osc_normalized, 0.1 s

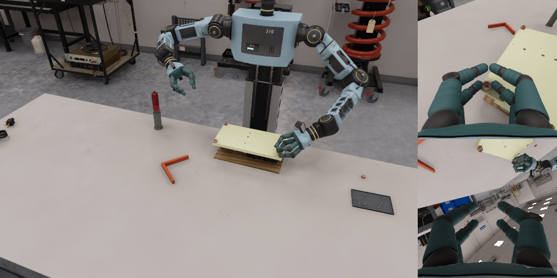R 483 -233 319, 52 74 -42, -59 67 45, 35, tips 18 -26 131, 19 25 131, -19 25 131, -19 -25 131. L 528 199 126, 44 -76 -47, -87 -50 0, 1, tips 18 11 128, 19 -7 127, -19 -16 130, -19 14 130. Base. Camera 1589 283 929, -76 -28 -59, -35 94 0

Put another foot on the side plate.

[0.000, 0.000, 0.000, 0.000, 0.000, 0.000, 0.38, 0.000, 0.000, 0.000, 0.000, 0.000, 0.000, 0.000, 0.000, 0.000, 0.000, 0.000, 0.000, 0.008, -0.004, -0.006, 0.000, 0.000, 0.000, 0.98, 0.000, 0.000, 0.000, 0.000, 0.000, 0.000, 0.000, 0.000, 0.000, 0.000, 0.000, 0.000, 0.000, 0.000, 0.000]
